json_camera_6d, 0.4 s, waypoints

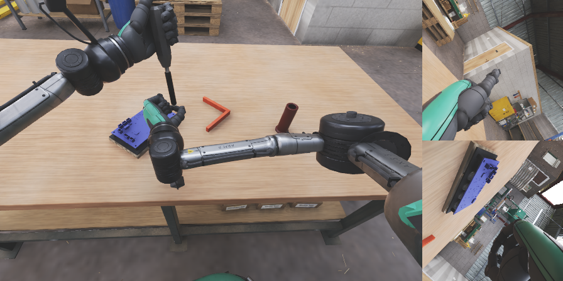R -92 -95 524, 41 -63 66, -91 -21 37, 0, tips 18 40 106, 19 54 107, 7 45 63, -10 43 56, -22 42 51. L -51 -248 385, 97 -23 -5, 14 74 -65, 0, tips 66 -95 80, 21 -43 79, 5 -39 75, -11 -37 73, -29 -46 75. Base. Head -18 42. Camera 517, 4 -65 -76
{"right": {"position": [-0.092, -0.095, 0.524], "rotation": [0.093, 0.752, 0.652, -0.908, -0.205, 0.366], "gripper": 0.000, "thumb": [0.018, 0.040, 0.106], "index": [0.019, 0.054, 0.107], "middle": [0.007, 0.045, 0.063], "ring": [-0.010, 0.043, 0.056], "little": [-0.022, 0.042, 0.051]}, "left": {"position": [-0.051, -0.248, 0.385], "rotation": [-0.192, -0.628, -0.754, 0.144, 0.742, -0.655], "gripper": 0.000, "thumb": [0.066, -0.095, 0.080], "index": [0.021, -0.043, 0.079], "middle": [0.005, -0.039, 0.075], "ring": [-0.011, -0.037, 0.073], "little": [-0.029, -0.046, 0.075]}, "base": [0.000, 0.000, 0.000], "head": [-0.316, 0.732]}

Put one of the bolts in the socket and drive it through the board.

{"right": {"position": [-0.091, -0.097, 0.523], "rotation": [0.092, 0.752, 0.652, -0.908, -0.206, 0.366], "gripper": 0.000, "thumb": [0.019, 0.052, 0.099], "index": [0.022, 0.041, 0.098], "middle": [0.007, 0.044, 0.063], "ring": [-0.010, 0.042, 0.056], "little": [-0.021, 0.041, 0.051]}, "left": {"position": [-0.051, -0.248, 0.384], "rotation": [-0.189, -0.629, -0.754, 0.144, 0.742, -0.655], "gripper": 0.000, "thumb": [0.065, -0.095, 0.080], "index": [0.022, -0.044, 0.076], "middle": [0.005, -0.040, 0.072], "ring": [-0.011, -0.038, 0.069], "little": [-0.029, -0.046, 0.075]}, "base": [0.000, 0.000, 0.000], "head": [-0.316, 0.732]}
